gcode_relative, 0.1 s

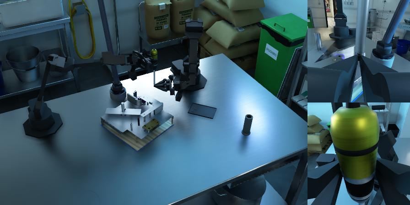R 195 163 325, -12 94 -32, 99 13 0, 34. L 200 162 155, -44 -89 -12, -90 44 0, 3. Camera 1635 -504 1308, -71 32 -63, 42 91 -1

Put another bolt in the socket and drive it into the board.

T1 G91 G1 X0.0 Y0.0 Z0.4 A0.0 B0.0 C0.0 S29.3
T2 G91 G1 X-0.2 Y0.1 Z0.4 A0.0 B-0.2 C0.0 S2.0
